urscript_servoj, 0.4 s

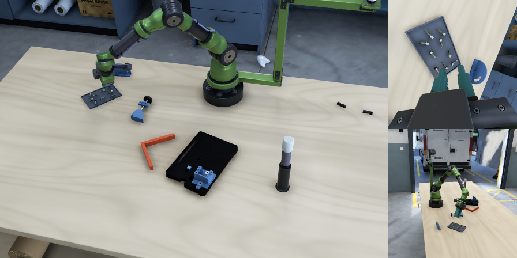R joints 41 36 -27 97 -38 51 -6, 124 -470 95, -41 -36 -84, -68 -49 55, 23. Camera 1487 334 1287, -68 -22 -70, -26 97 -5
servoj([0.7226, 0.6316, -0.4658, 1.7000, -0.6636, 0.8971, -0.0976])
rq_move(193)

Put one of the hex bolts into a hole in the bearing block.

servoj([0.6939, 0.6769, -0.4639, 1.7611, -0.8605, 0.8389, -0.3266])
